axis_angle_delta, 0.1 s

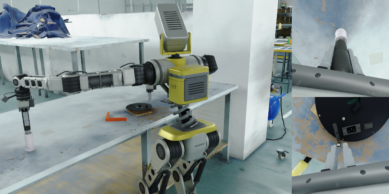R 474 -100 86, -1 0 -100, 87 -49 -1, 14. L 323 697 150, 0 0 -100, 98 -20 0, 30. Base. Camera -1167 860 649, 84 -47 -27, -50 -87 -3

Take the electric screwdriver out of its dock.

right position: 1.1 -1.4 1.4; rotation: -0.02 -0.07 -1.00 0.4
left position: 0.0 0.0 2.8; rotation: 0.19 -0.96 -0.22 0.1; gripper: 2.0
